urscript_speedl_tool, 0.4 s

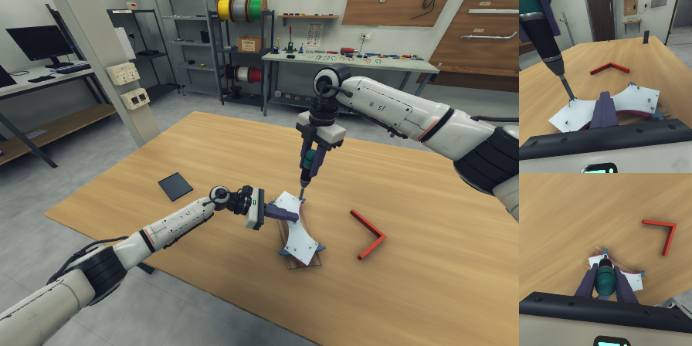R 157 375 411, 0 100 0, 50 0 -86, 36. L 117 516 320, 93 36 -3, -3 0 -100, 0. Base. Head 0 44. Camera 576, 0 69 72, 100 0 0

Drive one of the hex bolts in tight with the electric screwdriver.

speedl(in_tool([0.000, 0.000, 0.000, 0.00, 0.00, 0.00]), a=5) # right
rq_move(255) # right
speedl(in_tool([0.000, 0.000, 0.000, 0.00, 0.00, 0.00]), a=5) # left
rq_move(255) # left
set_base([0.000, 0.000, 0.000])
set_head([0.00, 0.00])
